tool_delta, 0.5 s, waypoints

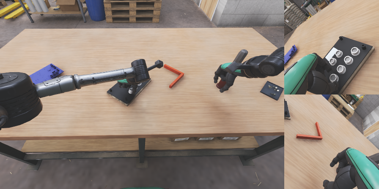R 329 404 392, 0 100 0, -11 0 99, 23, tips 15 20 125, 15 73 125, 6 43 74, -10 41 66, -21 39 59. L -52 482 435, 0 100 0, 58 0 -81, 9, tips 16 -30 125, 15 -64 126, 6 -45 65, -10 -42 57, -21 -41 52. Base. Head -1 42. Camera 516, 0 77 64, 100 0 0

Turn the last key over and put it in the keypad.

R500500500t500500500i500500500m500500499r500500500l499500499 L499500502500500500507t499506500i500494500m500500502r500500502l500500502 B500500500
